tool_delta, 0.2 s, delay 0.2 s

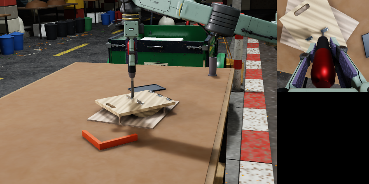R -30 287 1422, 0 100 0, -4 0 100, 29. Base. Camera 483, -1 28 96, 100 2 0

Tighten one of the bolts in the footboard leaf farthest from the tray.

R501501506500499500485 B500500500
